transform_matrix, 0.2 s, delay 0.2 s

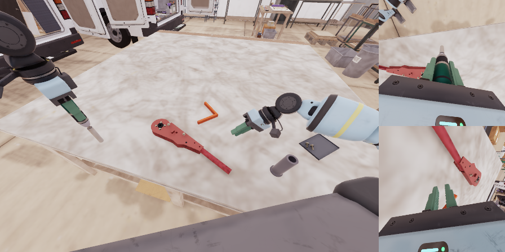R 499 -271 84, 12 64 -76, -4 77 64, 16. L 541 279 248, 0 0 -100, 74 68 0, 30. Base. Head -10 49. Camera 201 -14 519, 64 -11 -76, -18 -98 0
right matrix: -0.992 -0.044 0.118 0.499 0.042 0.766 0.641 -0.271 -0.119 0.641 -0.758 0.084; gripper: 0.016
left matrix: -0.676 0.737 -0.003 0.541 0.737 0.676 0.001 0.279 0.003 -0.001 -1.000 0.248; gripper: 0.030
base: 0.000 0.000 0.000
head: -0.176 0.857

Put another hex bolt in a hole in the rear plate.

right matrix: -0.819 -0.567 0.090 0.477 -0.447 0.728 0.520 -0.347 -0.361 0.386 -0.849 0.084
left matrix: -0.676 0.737 -0.003 0.541 0.737 0.676 0.002 0.279 0.003 -0.001 -1.000 0.248; gripper: 0.000
